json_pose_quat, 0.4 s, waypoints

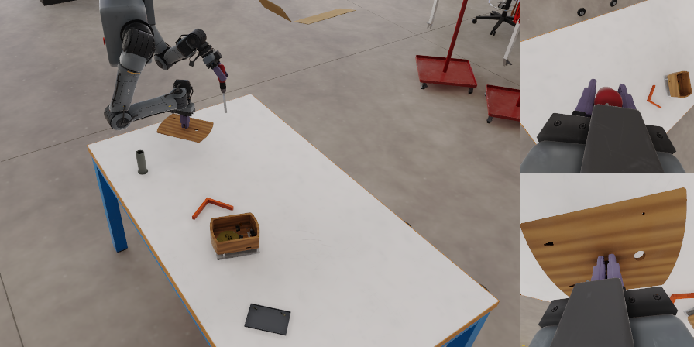R 208 -80 898, 0 0 -100, 83 -56 0, 7. L 402 -90 1144, 50 -37 -78, -36 -91 20, 39. Base. Camera 15 -2104 2277, 21 74 -64, 97 -25 3
{"right": {"position": [0.208, -0.080, 0.898], "rotation": [0.000, 0.883, 0.470, 0.000], "gripper": 0.007}, "left": {"position": [0.402, -0.090, 1.144], "rotation": [0.153, 0.933, -0.145, 0.293], "gripper": 0.039}, "base": [0.000, 0.000, 0.000]}

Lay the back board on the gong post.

{"right": {"position": [0.212, -0.234, 0.933], "rotation": [0.083, 0.952, 0.294, 0.013], "gripper": 0.000}, "left": {"position": [0.403, -0.090, 1.145], "rotation": [0.153, 0.932, -0.145, 0.293], "gripper": 0.000}}
